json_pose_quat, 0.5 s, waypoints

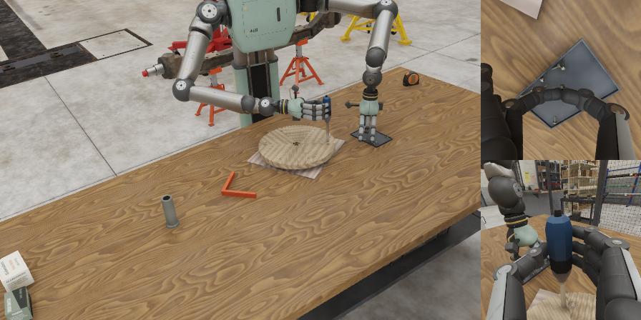R 580 82 954, 50 87 -1, 87 -49 3, 25, tips 0 -23 145, 23 20 147, 0 20 146, -23 19 146. L 560 270 789, 6 -11 -99, -88 47 -10, 0, tips 0 9 128, 23 -92 138, 0 -5 130, -23 -91 138. Base. Camera 2112 -591 1801, -83 17 -53, 27 96 -11
{"right": {"position": [0.580, 0.082, 0.954], "rotation": [0.343, -0.608, -0.367, -0.615], "gripper": 0.025, "thumb": [0.000, -0.023, 0.145], "index": [0.023, 0.020, 0.147], "middle": [0.000, 0.020, 0.146], "ring": [-0.023, 0.019, 0.146]}, "left": {"position": [0.560, 0.270, 0.789], "rotation": [0.003, 0.512, -0.857, 0.063], "gripper": 0.000, "thumb": [0.000, 0.009, 0.128], "index": [0.023, -0.092, 0.138], "middle": [0.000, -0.005, 0.130], "ring": [-0.023, -0.091, 0.138]}, "base": [0.000, 0.000, 0.000]}

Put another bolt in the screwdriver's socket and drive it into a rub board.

{"right": {"position": [0.580, 0.082, 0.948], "rotation": [0.341, -0.613, -0.367, -0.610], "gripper": 0.010, "thumb": [0.000, 0.008, 0.131], "index": [0.023, 0.001, 0.140], "middle": [0.000, 0.000, 0.138], "ring": [-0.023, 0.000, 0.138]}, "left": {"position": [0.560, 0.270, 0.793], "thumb": [0.000, 0.006, 0.127], "index": [0.023, -0.091, 0.138], "middle": [0.000, -0.001, 0.128]}}
